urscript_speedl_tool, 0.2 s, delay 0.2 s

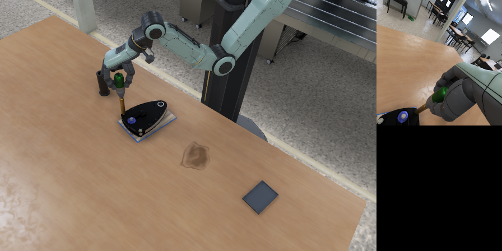R -196 785 827, -2 100 -2, -100 -2 -9, 25, tips 20 33 149, 31 77 150, 8 78 149, -14 52 68. Base. Camera 998, 6 77 63, 100 -7 0

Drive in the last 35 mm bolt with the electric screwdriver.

speedl(in_tool([0.000, 0.000, 0.008, 0.00, 0.00, 0.00]), a=5)
rq_move(232)
set_thumb([0.000, 0.000, 0.000])
set_index([0.000, 0.000, 0.000])
set_middle([0.000, 0.000, 0.000])
set_ring([0.000, 0.000, 0.000])
set_base([0.000, 0.000, 0.00])
